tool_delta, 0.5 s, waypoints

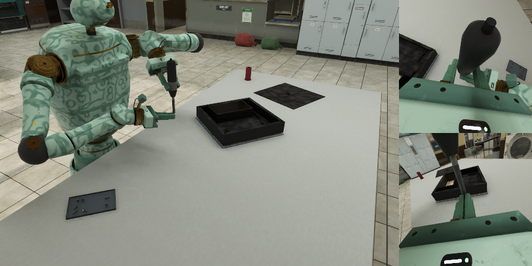R -113 497 1000, 89 19 42, 42 0 -91, 1. L -105 373 1006, 44 67 -59, -81 2 -59, 35. Base. Camera 1407, 0 50 87, 100 0 0

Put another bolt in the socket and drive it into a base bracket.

R500500499500500500499 L501501501514499488491 B500500500
